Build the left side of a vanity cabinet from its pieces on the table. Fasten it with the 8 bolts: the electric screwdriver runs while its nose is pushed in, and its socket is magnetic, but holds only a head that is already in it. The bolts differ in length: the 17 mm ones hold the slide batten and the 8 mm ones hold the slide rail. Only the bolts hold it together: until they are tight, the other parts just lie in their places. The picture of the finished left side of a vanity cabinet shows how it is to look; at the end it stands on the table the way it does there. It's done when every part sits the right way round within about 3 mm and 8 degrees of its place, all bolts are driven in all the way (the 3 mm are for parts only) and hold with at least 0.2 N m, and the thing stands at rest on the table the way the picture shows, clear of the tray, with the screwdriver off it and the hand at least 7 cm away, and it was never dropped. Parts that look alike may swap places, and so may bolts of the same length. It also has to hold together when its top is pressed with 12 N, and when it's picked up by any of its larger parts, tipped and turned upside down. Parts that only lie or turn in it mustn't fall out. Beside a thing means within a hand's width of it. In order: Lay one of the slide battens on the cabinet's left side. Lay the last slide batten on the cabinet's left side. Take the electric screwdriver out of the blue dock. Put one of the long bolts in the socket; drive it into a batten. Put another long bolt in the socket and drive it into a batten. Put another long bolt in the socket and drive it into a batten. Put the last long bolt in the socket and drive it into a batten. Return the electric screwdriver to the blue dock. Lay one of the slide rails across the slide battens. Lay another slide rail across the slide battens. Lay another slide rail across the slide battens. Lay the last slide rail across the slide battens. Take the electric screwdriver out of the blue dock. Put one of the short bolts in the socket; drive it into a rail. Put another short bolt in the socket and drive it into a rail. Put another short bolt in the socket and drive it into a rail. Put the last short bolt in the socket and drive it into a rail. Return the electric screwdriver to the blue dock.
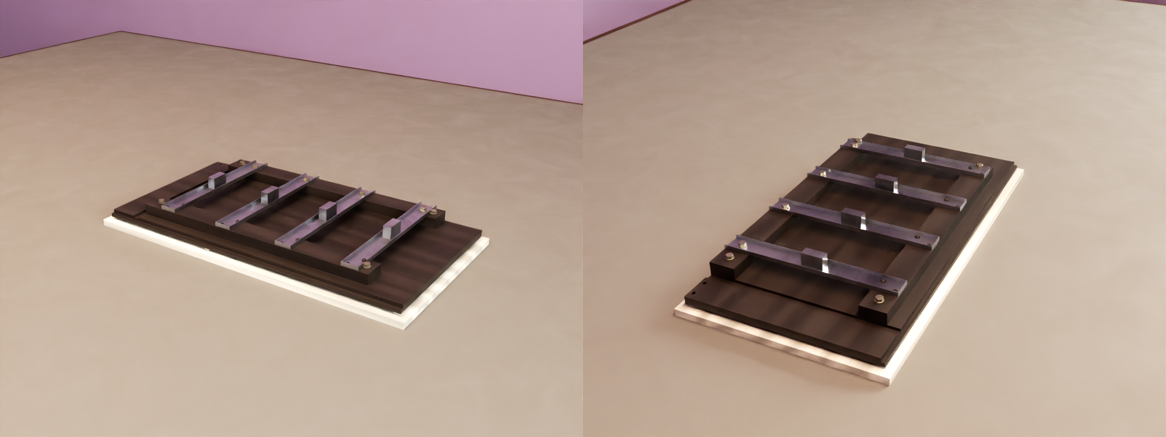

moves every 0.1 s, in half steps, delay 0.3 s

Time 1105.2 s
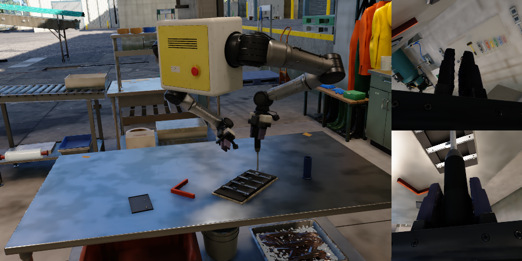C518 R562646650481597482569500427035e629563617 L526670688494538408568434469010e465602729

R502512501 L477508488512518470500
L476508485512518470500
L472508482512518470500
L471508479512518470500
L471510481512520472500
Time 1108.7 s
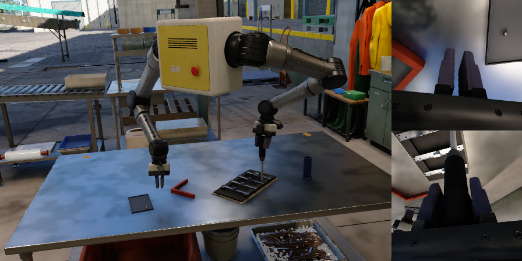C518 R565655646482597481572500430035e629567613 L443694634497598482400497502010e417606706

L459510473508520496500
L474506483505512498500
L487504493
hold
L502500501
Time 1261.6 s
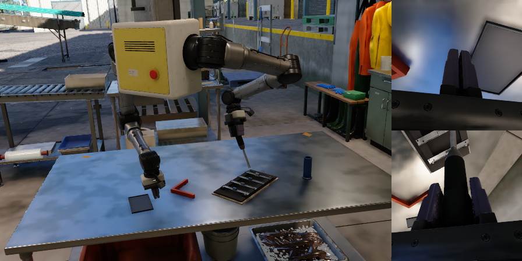C518 R538641657509593463561466429035e588561625 L444696620509599510405512470002e408624686

R495450549514532507500 L583474559532518492500e566488517
R497454545514532507500 L584472561532518494500
R497456544514532509500 L584472561531518496500
R497460539514532509500e507486492 L583474559533518497500
R496462537513532511500 L582474556535516497500
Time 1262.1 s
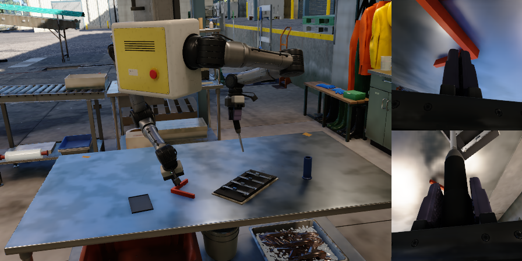C518 R537626671494597478538481409035e591555623 L467689636521591535403525494002e425621690

R496466535512532513500 L582472556535516497500
R496472528509530512500 L582470556532514499500e564474510
R497482520507524509500 L582470556534514499500
R499492515506516506500 L584470557536514500500
R500502506503508503500 L581472554535512502500
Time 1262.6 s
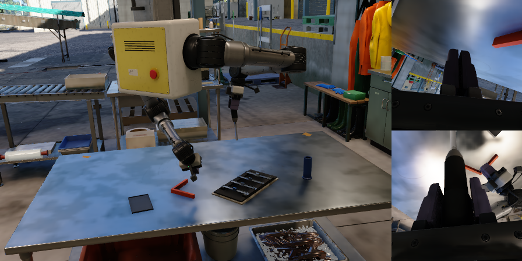C518 R536615682480598494509496400035e593553621 L490682652531576557405525518002e442616694

R499504502 L578472555535510502500
L578472555535510502500
L577472552533510503500e537482490
L576470550533508503500
L566472548528506504500e523490489
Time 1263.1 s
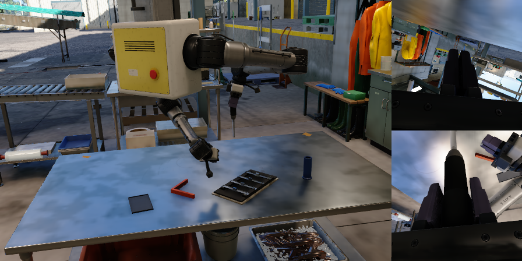C518 R535614685475597501496500400035e593554619 L513674668538554575408515536002e458609694

L552476544520504503500
L534482537512502502500
L519486526504502499500
L508492513
L502498507
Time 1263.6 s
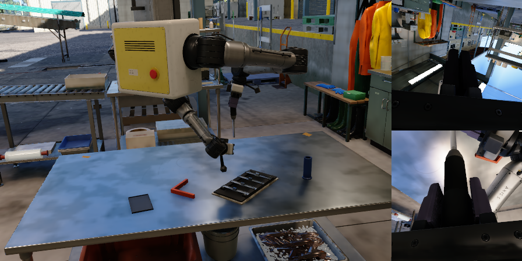C518 R535614685475597501496500400035e593554619 L532667682542533584410501544002e467604692

hold
hold
hold
hold
hold
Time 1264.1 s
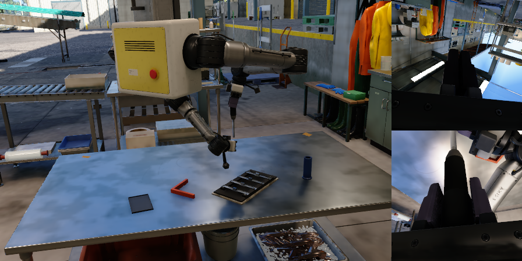C518 R535614685475597501496500400035e593554619 L534665686543532585411500545002e467603694

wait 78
R499500502
R497504501
R495508502
R493510502
R493512502
R496512501
R497510501 L500498500
R500508500
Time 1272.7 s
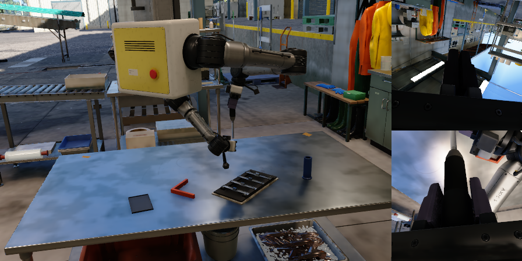C518 R534615686475597501496500400035e592555620 L534665686543532585411500545002e467603694

R500506500
R501506498
R500508500
R500510500
L502498501508500496500
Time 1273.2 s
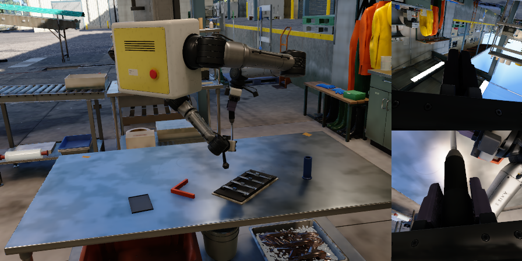C518 R534618686474597501496500400035e592557621 L534665686543532584411500545002e467603694

R501508498 L503496503520500490500e497516478
L503496503521500488504
R499500497
R500496500 L501496503508500496500e495510490
L502496505513500494500e489518483
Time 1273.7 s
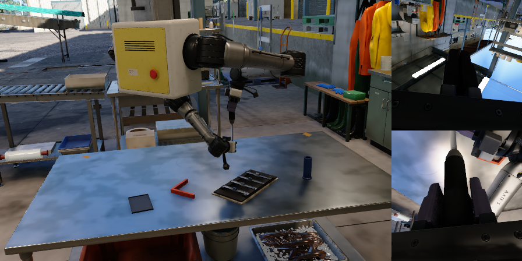C518 R534619686474597501496500400035e592557621 L534665686544526586411500545002e467604692

L501498503518500491500e488522475
L501498503519500490500e489522471
R499504497 L503498503515500493500
R499510497 L501498503508500496500
R500512500
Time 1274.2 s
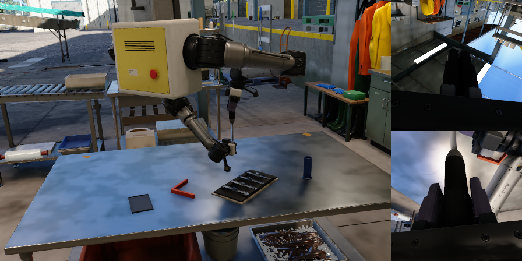C518 R534618686475597502496501400035e592557620 L535665687545512589411500545002e465608687

R500508500
hold
hold
R499502497
R499496497
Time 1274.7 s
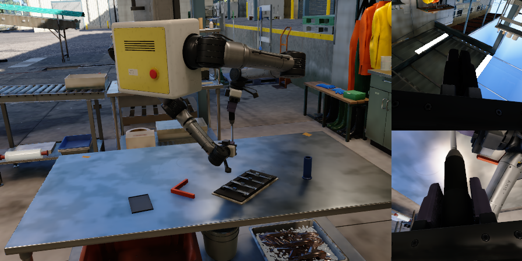C518 R534619686475597502496501400035e592558621 L535665687545505589411500545001e464610684

R501496498
hold
hold
hold
hold
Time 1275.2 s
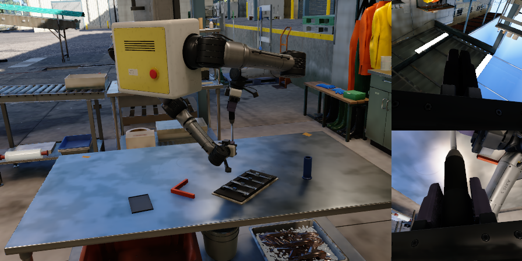C518 R534619686475597502496501400035e592557620 L535665687545505589411500545001e464610684

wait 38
L502500501500500500515
L502500501500500500508
hold
hold
hold
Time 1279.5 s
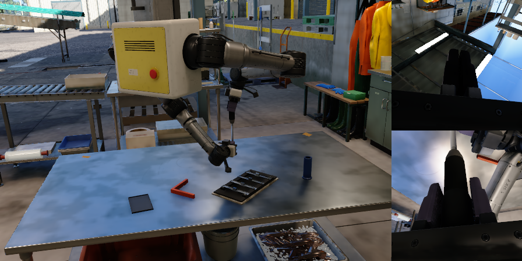C518 R534619686475597502496501400035e592557620 L535665687545505589411500545001e465610684

hold
hold
L497502497e492508497
Re501492503 L494504492500500500497
R500494500 L488510481e484518486
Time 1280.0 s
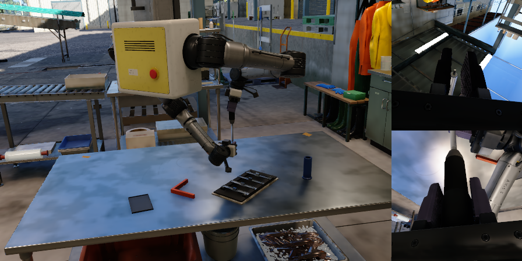C518 R534619686475597501496500400035e592557620 L535665687545505589411500545012e465610684

R501490503 L483512471497500501503
R502488501 L470514477492500504500
R503488492502498501500 L460512492487500508500
R504498476500490500500 L449508514479500512500
R506514451501480498500 L445506525471500515500
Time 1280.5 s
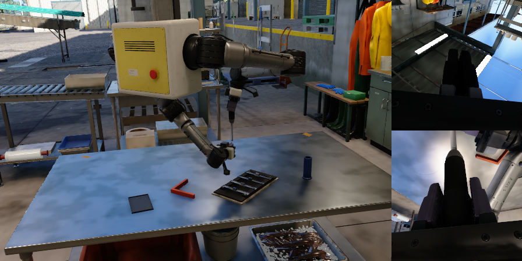C518 R534618686475597501496500400035e592556621 L532667683545506589411500545003e461613682

R509530431501472498500 L441506530467500516500
R512540417499466497500 L438504531467500516500
R513544414499464497500 L437502533469500517500
R513544414499464497500e514508448 L437504533469500517500
R513542415501464498500 L439506529469500517500
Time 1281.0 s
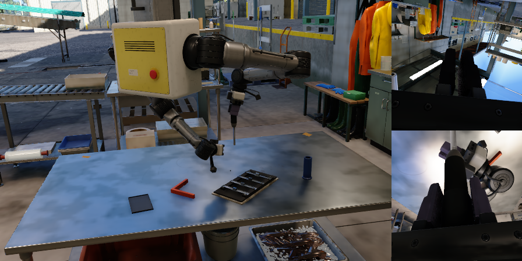C518 R535622674476597498513501401035e595557614 L517669687543534584411500545008e449613696

R515542416500464500500 L439504529469500517500
R515542416498464499500 L438504531467500516500
R512542417498464499500 L438504531467500516500
R512542417497464501500e505504455 L440504532469500517500e444462546
R512540417497464501500 L439504528468500518500
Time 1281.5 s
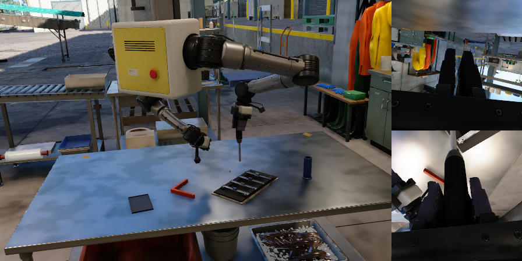C518 R539634650480597490546500411035e598560599 L500669695535564569411500545008e430607712

R514538422497466501500 L438502527466500518500
R512538428497468503500 L437502529467498516500
R509540444497476501500 L437502529469498517500
R506538464500486500500 L438500527468500518500
R504530482499492502500 L437500529466500518500
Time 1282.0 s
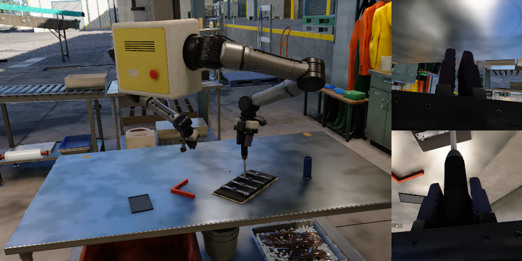C518 R543646628483597482573500431035e600562586 L483670703523586545411500545008e413596724

R501518496 L435500528467500516500
R501510503 L438498527469500517500
L438498525469500517500
L452500521475500512500
R500496500 L467500516482500509500
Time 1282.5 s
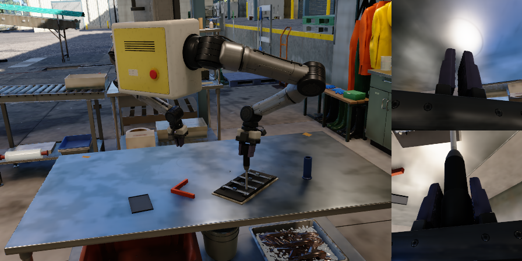C518 R544654621484597480580500439035e599565581 L465670711508598516411500545008e399584731

L483500507492500506500
hold
hold
hold
hold
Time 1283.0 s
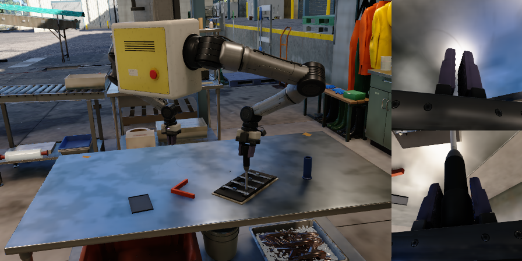C518 R544654621484597480580500439035e599565582 L456670715499600500411499545008e392576733

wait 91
L510504497
L525508494498500499500
L550518486
L569528480497498501500e573530498
L581534473
L590534474500498500500
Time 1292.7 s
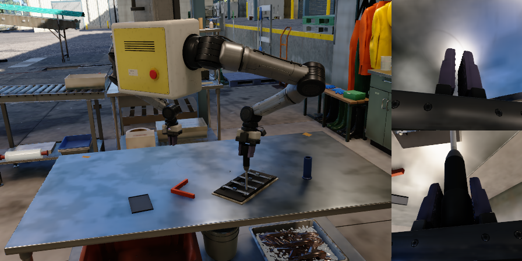C518 R544654621484597480580500439035e599565582 L458671714499600499411500545008e394578733

L588536472499496502500
L588536472
L590536472498498499500
L590536474498498499500
L588536474498498499500
